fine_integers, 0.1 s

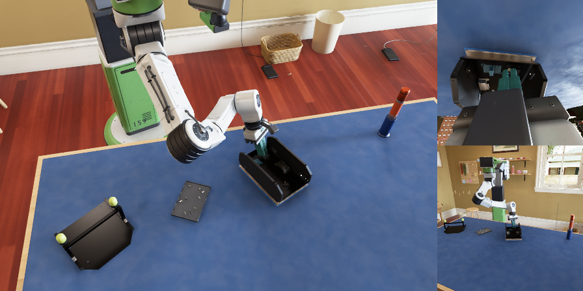R 588 305 808, 30 16 -94, -48 88 0, 5. Base. Camera 1274 -228 1819, -59 30 -75, 45 89 0
58797,30488,80847,-6981,27162,1210,509,0,0,0

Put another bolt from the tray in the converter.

58768,30406,80372,-6983,27160,1212,24,-1,2,0
